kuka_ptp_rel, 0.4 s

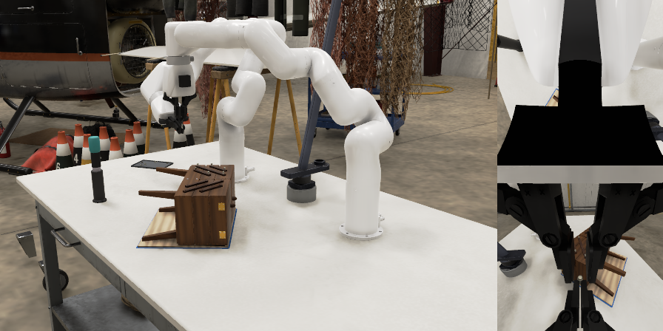R joints -12 -29 -23 157 47 90 47, 311 -270 250, 8 92 -38, 100 -9 0, 2. L joints 71 36 -8 54 4 91 149, 313 -249 308, 0 0 -100, -100 9 0, 12. Camera 1191 1366 635, -56 -78 -27, -81 58 -2

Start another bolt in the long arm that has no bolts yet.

R: GRIP(0.0)
L: PTP_REL {A1 0.10, A2 -1.87, A3 -0.11, A4 3.87, A5 -0.14, A6 -1.99, A7 -0.29}
